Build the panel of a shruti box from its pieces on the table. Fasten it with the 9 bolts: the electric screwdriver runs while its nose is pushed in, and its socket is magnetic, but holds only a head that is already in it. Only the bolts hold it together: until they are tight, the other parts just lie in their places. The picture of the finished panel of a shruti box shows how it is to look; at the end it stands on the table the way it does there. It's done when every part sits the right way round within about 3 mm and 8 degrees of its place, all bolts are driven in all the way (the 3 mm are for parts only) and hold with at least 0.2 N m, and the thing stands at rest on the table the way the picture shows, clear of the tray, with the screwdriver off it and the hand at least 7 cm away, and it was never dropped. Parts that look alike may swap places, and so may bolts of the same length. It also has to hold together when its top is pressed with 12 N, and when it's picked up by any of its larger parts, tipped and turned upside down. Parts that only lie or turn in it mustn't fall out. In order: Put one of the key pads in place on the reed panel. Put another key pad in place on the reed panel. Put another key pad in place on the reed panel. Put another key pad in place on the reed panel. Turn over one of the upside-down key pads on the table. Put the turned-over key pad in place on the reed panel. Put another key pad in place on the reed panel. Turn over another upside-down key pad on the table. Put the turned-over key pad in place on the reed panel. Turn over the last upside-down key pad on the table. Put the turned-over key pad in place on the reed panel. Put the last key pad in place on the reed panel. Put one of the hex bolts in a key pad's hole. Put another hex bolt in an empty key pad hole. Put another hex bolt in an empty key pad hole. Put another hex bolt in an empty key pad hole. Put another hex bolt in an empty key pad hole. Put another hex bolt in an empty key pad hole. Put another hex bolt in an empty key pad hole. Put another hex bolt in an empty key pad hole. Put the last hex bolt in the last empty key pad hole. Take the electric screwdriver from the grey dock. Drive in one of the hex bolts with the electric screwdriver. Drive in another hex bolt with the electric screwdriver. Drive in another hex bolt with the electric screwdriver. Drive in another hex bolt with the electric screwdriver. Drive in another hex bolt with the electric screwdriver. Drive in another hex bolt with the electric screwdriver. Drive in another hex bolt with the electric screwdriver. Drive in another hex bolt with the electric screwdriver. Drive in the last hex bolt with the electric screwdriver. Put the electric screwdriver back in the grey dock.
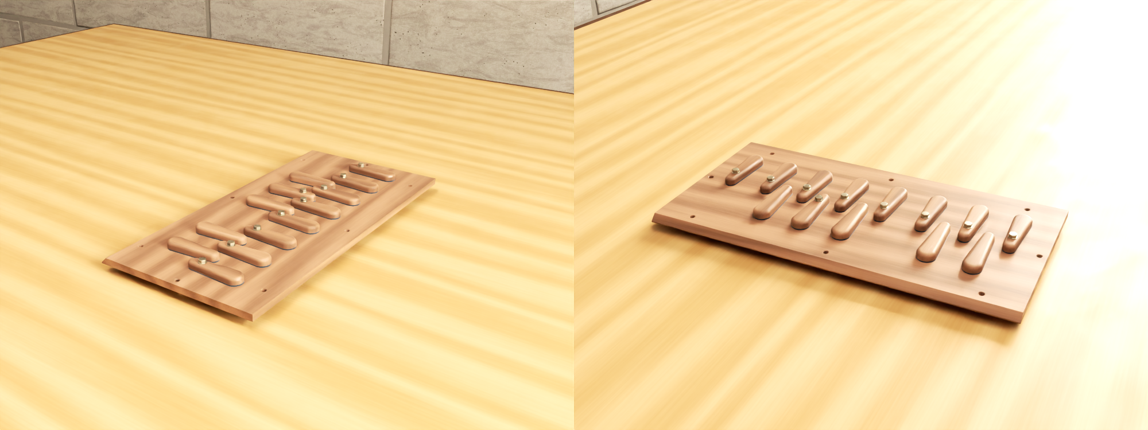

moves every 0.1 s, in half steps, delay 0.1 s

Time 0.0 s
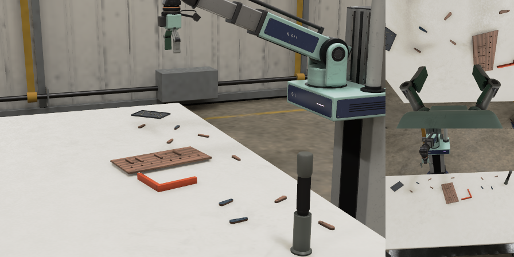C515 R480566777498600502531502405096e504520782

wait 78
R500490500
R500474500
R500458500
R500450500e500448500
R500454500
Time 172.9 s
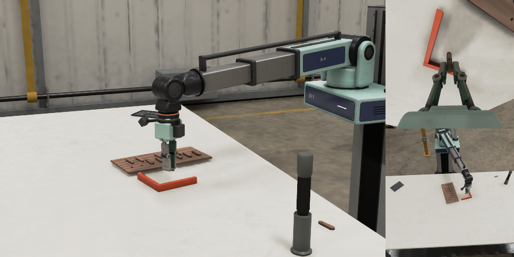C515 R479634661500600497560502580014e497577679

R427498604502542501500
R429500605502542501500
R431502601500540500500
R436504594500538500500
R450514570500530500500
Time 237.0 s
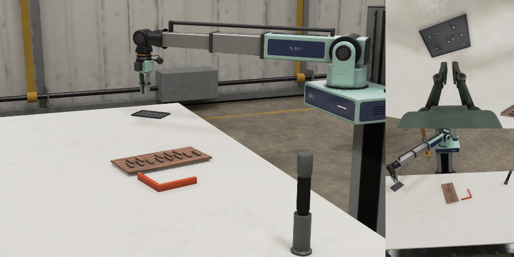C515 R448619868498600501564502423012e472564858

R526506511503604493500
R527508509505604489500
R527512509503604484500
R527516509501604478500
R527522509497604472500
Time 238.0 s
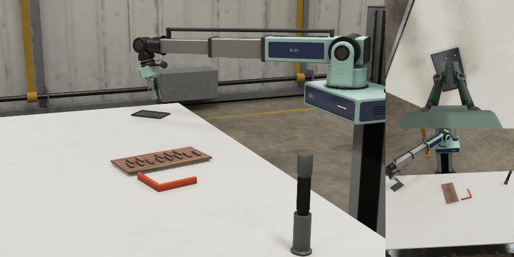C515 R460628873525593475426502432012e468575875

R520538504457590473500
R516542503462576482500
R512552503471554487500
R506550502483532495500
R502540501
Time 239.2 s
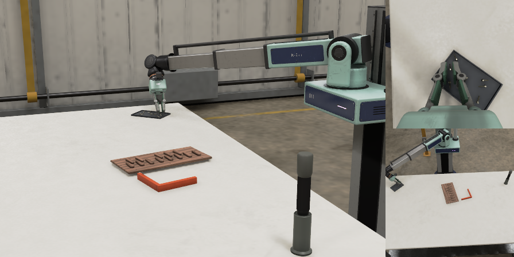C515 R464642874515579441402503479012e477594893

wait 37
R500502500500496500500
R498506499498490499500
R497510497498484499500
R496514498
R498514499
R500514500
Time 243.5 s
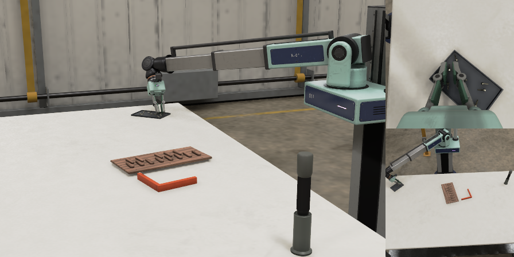C515 R464644874520578441404503471012e474597893

R500510500
hold
R500500500
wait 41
R500500500500500500497
hold
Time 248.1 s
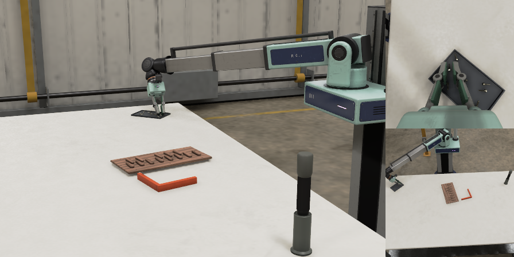C515 R464644874520578441404503471012e474597892

hold
hold
R500500500500500500493
hold
hold
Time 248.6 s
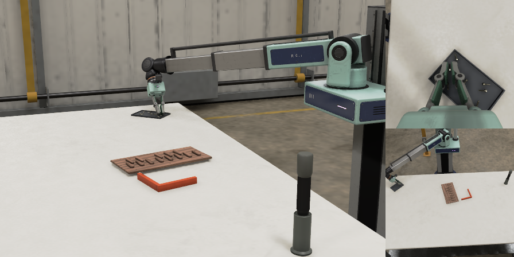C515 R464644874520578441404503471006e474597892

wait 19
R500494500
R500480500
R505462489504496502500
R510448467510490502500
R516450437517480505500
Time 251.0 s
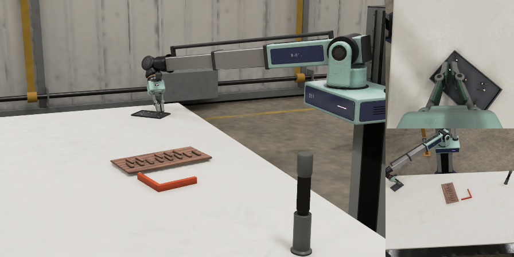C515 R464640873520579442405503470006e474592890

R520468406522472509500
R524486388527466514500
R528498379528462516500
R530500378530462517500
R530500378527462518500
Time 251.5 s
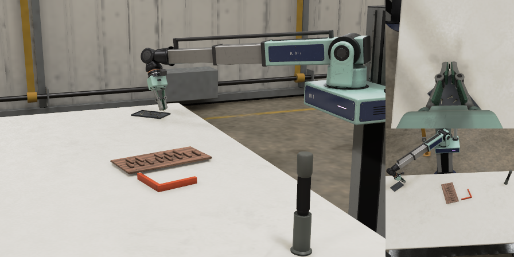C515 R469635851524590463414502450006e479582857

R529500377526462520500
R527500377525462522500
R527500377524462525500
R528500375521462527500
R528498375519462526500
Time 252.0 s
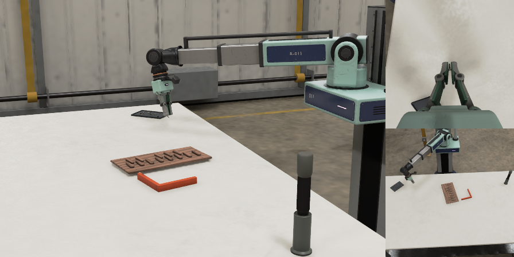C515 R474634824515598488431502427006e492578821

R527498377519462528500
R527498377518462529500
R527498377515462530500
R525498376513462532500
R525498376511462531500
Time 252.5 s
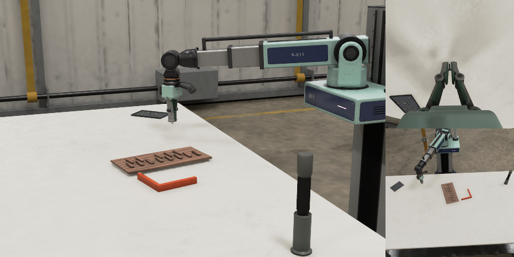C515 R480634797495600503455501411006e510577790

R526498374510462533500
R526498372508462532500
R527496370506462533500
R526496372503460534500
R526496374500460535500
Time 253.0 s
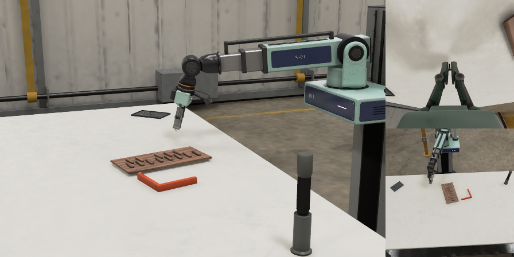C515 R486633769470595506482500402006e529578767

R526498374498460534500
R526498374497462533500
R528496373497462533500
R528496373495460533500
R528498375493460532500
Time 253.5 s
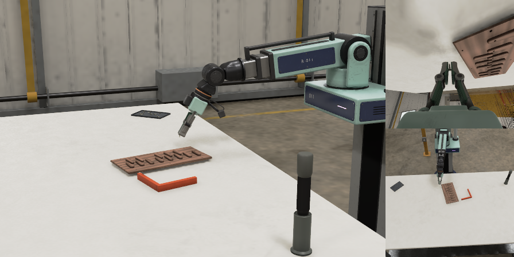C515 R492632741447585493512499401006e546582751

R523506390490466528500
R518520416491474522500
R510528446494484515500
R506530472
R500522489499496502500
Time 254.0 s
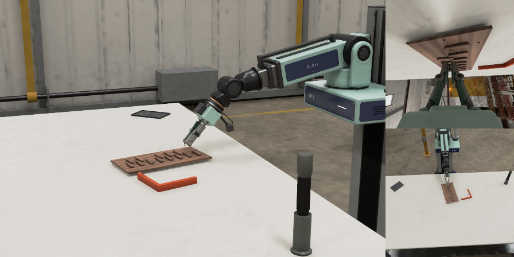C515 R496635722436573477532498405006e554590744

hold
hold
hold
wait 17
R500504500
R503510499
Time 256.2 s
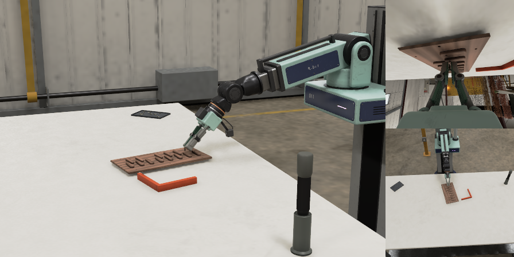C515 R496637721436573476533498406006e554591744

R503510499
R503508499
R500506500
R500506500
hold
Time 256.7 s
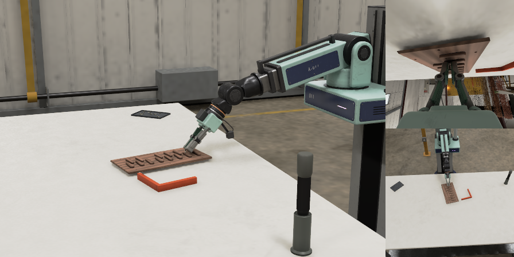C515 R496639721436573476533498406006e554592744

R500504500
hold
R500502500
hold
hold
hold
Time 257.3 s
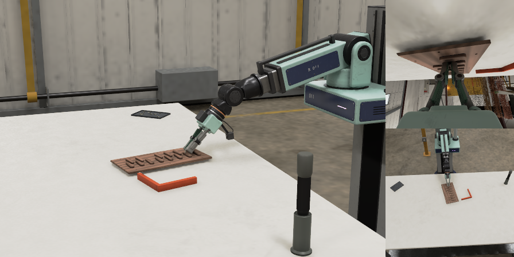C515 R496640721436573476533498406006e554593744

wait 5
R500500500500500500506
hold
R500500500500500500514
R500500500500500500506
hold
hold
hold
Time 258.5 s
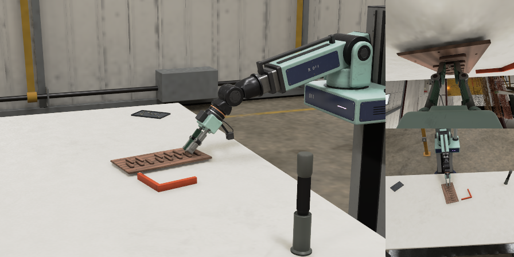C515 R496640721436573476533498406012e554593744

hold
hold
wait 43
R500488500
R501474503
R496464524503494493500
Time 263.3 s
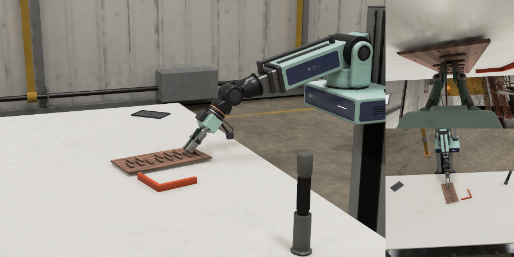C515 R496638721436573476533498406012e554591744

R490462554507486483500
R481470585511476474500
R478484608515470470500
R477496621519466467500
R477502625521466466500
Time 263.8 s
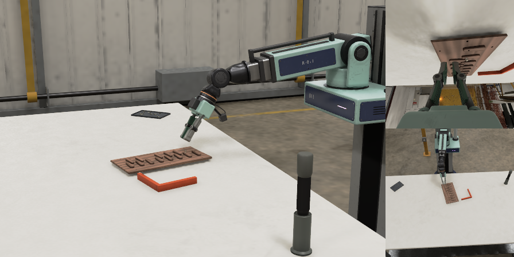C515 R492633739455585474548499412012e542582759

R474504628524464465500
R474504628526464465500
R473504630529466467500
R475504631530466470500
R474504632532466470500
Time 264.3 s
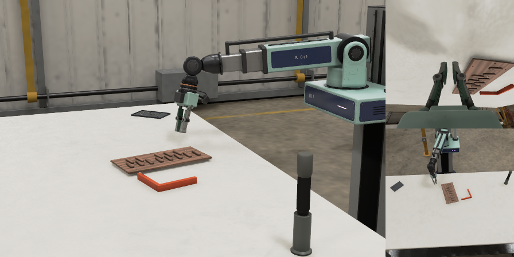C515 R487633766483597483569500428012e520578776

R474504632533464473500
R474502632535464474500
R476500633536464476500
R475500635539466480500
R473500634541466481500
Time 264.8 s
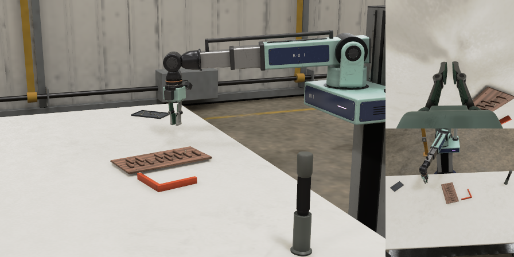C515 R481634794503600506586500449012e504577789

R471502633542464483500
R471502633541464485500
R473502634542464488500
R471500633543464490500
R470498631543464490500
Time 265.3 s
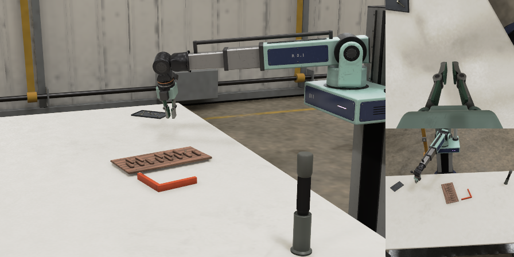C515 R475634822508593537597502474012e495581799

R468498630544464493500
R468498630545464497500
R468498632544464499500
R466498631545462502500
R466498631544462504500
